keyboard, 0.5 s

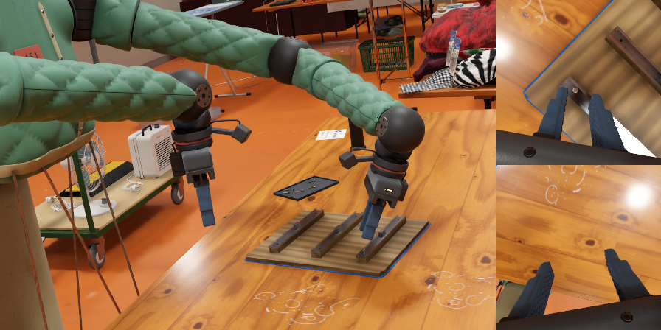R -140 434 1206, 0 100 0, 13 0 -99, 60. L 147 565 1339, -39 92 4, 3 -3 100, 26. Camera 635, -4 29 96, 99 15 0

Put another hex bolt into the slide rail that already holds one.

L> a5 r18 w47 i6 q16 j2
